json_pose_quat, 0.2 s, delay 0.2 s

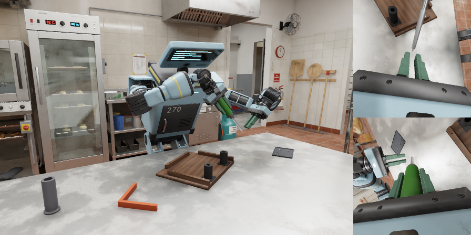R 484 44 256, 11 62 -77, -5 -77 -63, 34. L 506 171 160, -13 -64 -75, -98 19 1, 12. Base. Camera 1323 -665 421, -87 45 -19, 46 89 -1
{"right": {"position": [0.484, 0.044, 0.256], "rotation": [0.334, -0.941, 0.043, -0.042], "gripper": 0.034}, "left": {"position": [0.506, 0.171, 0.160], "rotation": [0.272, 0.598, -0.721, 0.221], "gripper": 0.012}, "base": [0.000, 0.000, 0.000]}

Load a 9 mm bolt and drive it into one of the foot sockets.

{"right": {"position": [0.491, 0.035, 0.257], "rotation": [0.305, -0.950, 0.043, -0.041], "gripper": 0.024}, "left": {"position": [0.508, 0.183, 0.157], "rotation": [0.261, 0.586, -0.739, 0.208]}, "base": [0.000, 0.000, -0.001]}
